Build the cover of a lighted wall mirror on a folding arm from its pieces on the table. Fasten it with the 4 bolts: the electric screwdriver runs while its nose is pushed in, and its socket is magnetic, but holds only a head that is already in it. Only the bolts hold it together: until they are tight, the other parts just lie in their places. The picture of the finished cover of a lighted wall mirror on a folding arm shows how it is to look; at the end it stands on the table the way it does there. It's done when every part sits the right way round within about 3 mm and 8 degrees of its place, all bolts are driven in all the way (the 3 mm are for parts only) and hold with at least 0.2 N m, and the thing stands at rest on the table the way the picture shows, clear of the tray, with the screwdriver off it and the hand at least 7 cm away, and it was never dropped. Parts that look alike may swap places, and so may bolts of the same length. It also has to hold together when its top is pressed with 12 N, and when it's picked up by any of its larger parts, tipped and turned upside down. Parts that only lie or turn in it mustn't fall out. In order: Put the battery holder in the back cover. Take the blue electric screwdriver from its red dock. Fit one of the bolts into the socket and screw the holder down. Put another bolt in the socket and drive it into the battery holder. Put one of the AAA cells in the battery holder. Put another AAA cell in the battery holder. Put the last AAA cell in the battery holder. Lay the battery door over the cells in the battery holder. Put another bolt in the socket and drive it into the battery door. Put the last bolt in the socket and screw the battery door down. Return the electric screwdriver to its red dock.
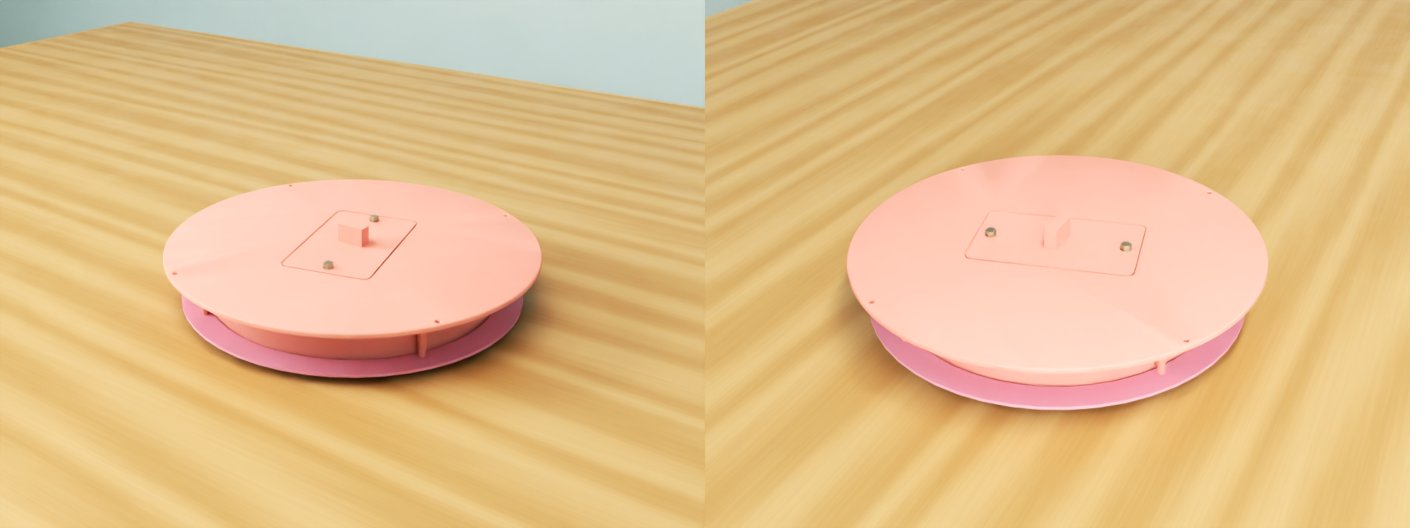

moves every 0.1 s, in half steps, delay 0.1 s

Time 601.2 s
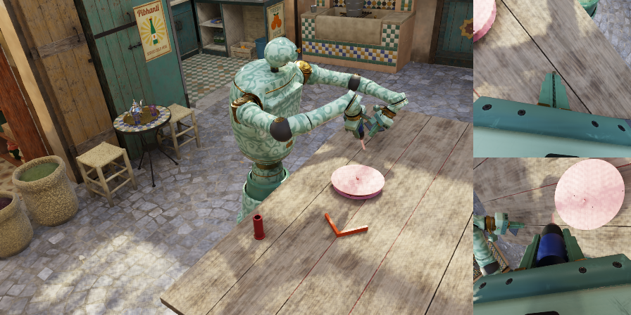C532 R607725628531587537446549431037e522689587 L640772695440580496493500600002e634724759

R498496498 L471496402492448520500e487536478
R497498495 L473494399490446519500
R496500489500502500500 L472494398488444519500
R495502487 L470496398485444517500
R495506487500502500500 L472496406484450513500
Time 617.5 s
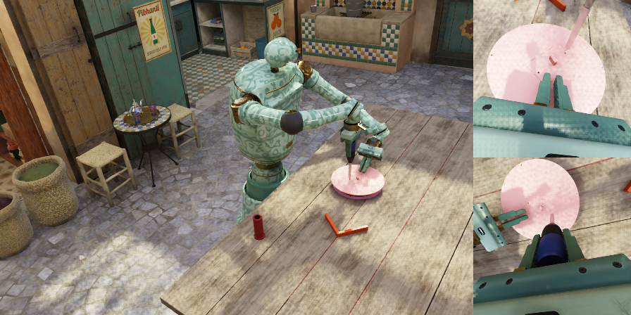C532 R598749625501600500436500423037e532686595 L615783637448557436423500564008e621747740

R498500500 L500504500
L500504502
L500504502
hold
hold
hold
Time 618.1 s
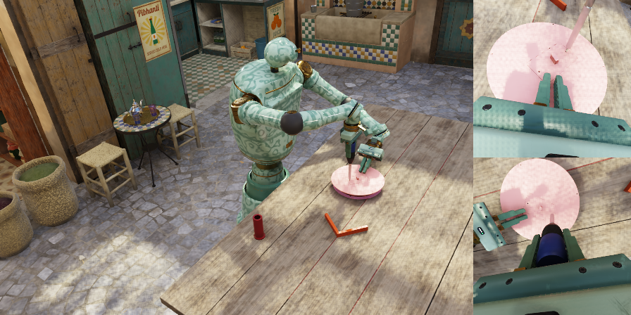C532 R598750625501600500436500423037e532687595 L615784637448556436423500564008e621747740

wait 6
R498500502
R500502502
R500502500
R500502500
R498502500
R498502500
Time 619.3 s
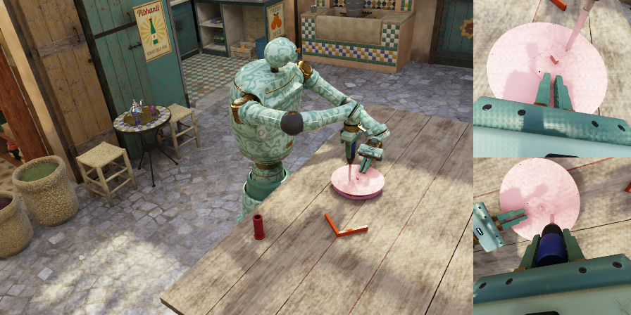C532 R598751625501600500436500423037e533687595 L615784637448556436423500564008e621747740

hold
R500500502
R498500502
R498502500
R498502500
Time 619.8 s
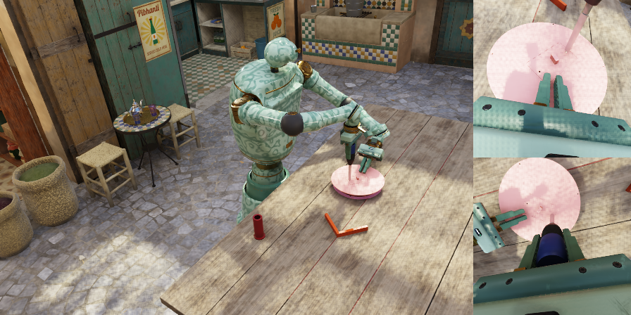C532 R598752625501600499436500423037e533688595 L615784637448556436423500564008e621747740

R500498500500500500500 L500500500500500500500
hold
hold
R498498500500500500500
hold
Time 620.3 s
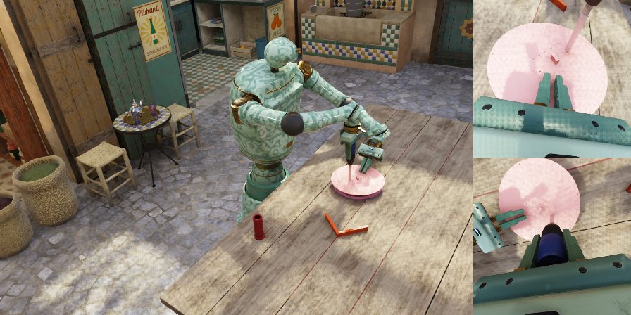C532 R598752625501600499436500423037e533688595 L615784637447556436423500563008e621747740

hold
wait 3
R498498502
R498502502
R498506502
R498510500
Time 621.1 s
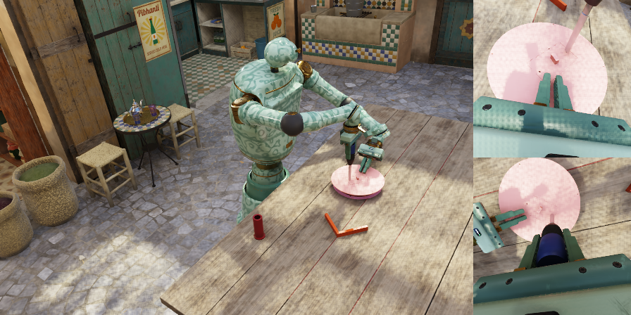C532 R598752625501600499436500423037e533688595 L615784637448556436423500563008e621747740

hold
R498508500
hold
R498510500
hold
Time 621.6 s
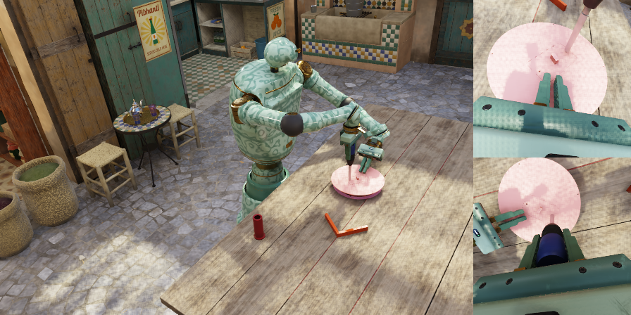C532 R598753625501600499436500423037e533688595 L615784637448556436423500563008e621747740

hold
R500510500
hold
R498510500
R498510500
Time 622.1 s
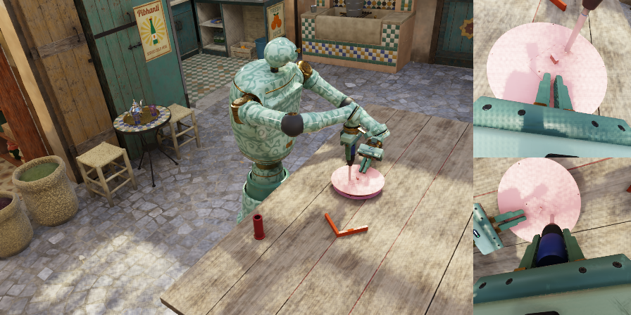C532 R598753625501600499436500423037e533689595 L615784637448556436423500563008e621747740

hold
hold
R498512500
hold
hold
